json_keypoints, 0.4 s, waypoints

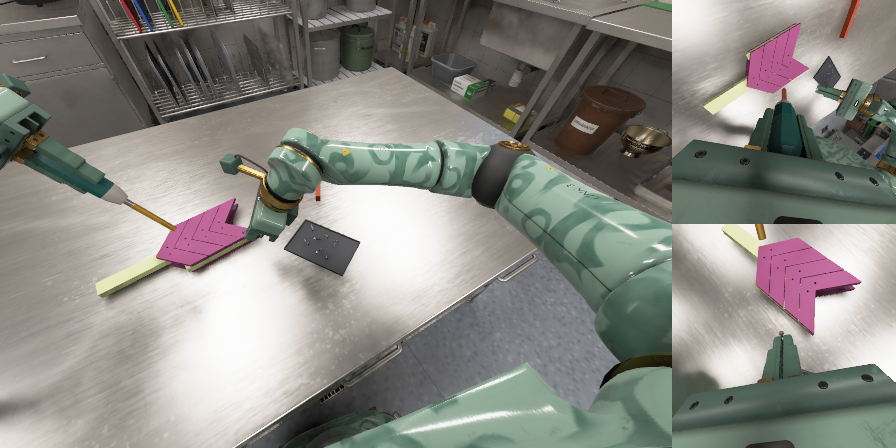R 520 38 89, 18 52 -83, 95 -31 1, 2. L 593 249 225, -20 -49 -85, -28 -80 53, 30. Base. Head -18 52. Camera 185 -24 498, 58 -19 -79, -32 -95 0
{"right": {"points": [498.3, -24.2, 188.9, 509.7, 41.6, 88.6, 530.5, 34.8, 88.9]}, "left": {"points": [616.7, 307.8, 326.8, 585.8, 229.1, 238.1, 600.0, 269.0, 211.7]}, "base": [0.0, 0.0, 0.000], "head": [-0.321, 0.906]}

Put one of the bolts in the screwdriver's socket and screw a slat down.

{"right": {"points": [515.9, 30.6, 167.6, 539.3, 124.8, 96.4, 558.3, 117.9, 96.4]}, "left": {"points": [616.5, 308.0, 327.6, 589.8, 241.0, 231.2, 595.6, 257.3, 220.4]}, "base": [0.0, 0.1, 0.000], "head": [-0.319, 0.906]}
